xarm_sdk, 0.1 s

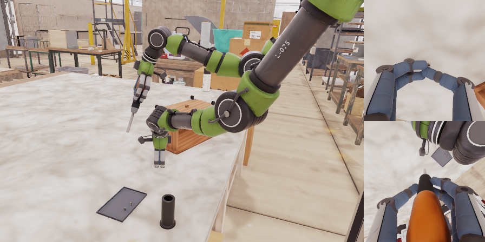R 705 54 293, -1 46 -89, -82 50 27, 19, tips 0 -18 145, 12 20 146, -12 17 147. L 614 30 23, 0 0 -100, 56 -83 0, 0, tips 0 4 128, 12 -3 130, -12 -4 130. Base. Camera 69 776 565, 48 -80 -35, -85 -53 4
right.set_servo_cartesian([704.8, 54.1, 292.5, 163.0, 21.7, -127.9])
right.set_gripper_position(130)
right.move_thumb(0.0, -17.8, 144.8)
right.move_index(11.5, 19.8, 146.1)
right.move_middle(-11.5, 17.4, 146.7)
left.set_servo_cartesian([613.7, 30.3, 22.6, 179.9, -0.1, 34.1])
left.set_gripper_position(0)
left.move_thumb(0.0, 4.1, 127.8)
left.move_index(11.5, -3.5, 129.9)
left.move_middle(-11.5, -4.1, 130.4)
base.move(0.0, 0.0, 0.0)

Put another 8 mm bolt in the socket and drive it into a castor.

right.set_servo_cartesian([704.7, 53.6, 293.5, 163.0, 21.7, -127.9])
right.set_gripper_position(32)
right.move_thumb(0.0, 1.4, 136.6)
right.move_index(11.5, 2.1, 138.3)
right.move_middle(-11.5, 0.8, 140.6)
left.set_servo_cartesian([611.6, 31.2, 29.2, 179.0, -1.0, 33.7])
left.set_gripper_position(3)
left.move_thumb(0.0, 3.4, 127.2)
left.move_index(11.5, -2.0, 129.4)
left.move_middle(-11.5, -2.1, 129.6)
base.move(-0.1, 0.2, 0.0)
